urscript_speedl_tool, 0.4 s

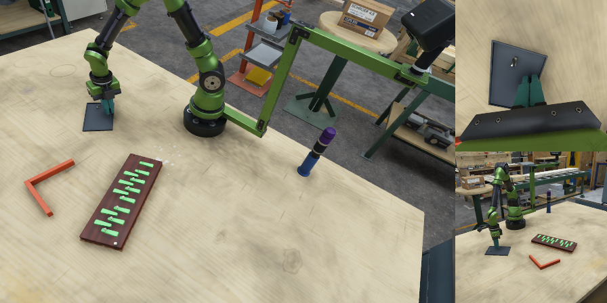R -324 681 736, 0 100 0, 77 0 64, 6. Camera 1460, 13 74 65, 98 -18 0

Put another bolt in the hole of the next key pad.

speedl(in_tool([0.001, -0.024, 0.000, 0.00, 0.00, 0.00]), a=5)
rq_move(206)
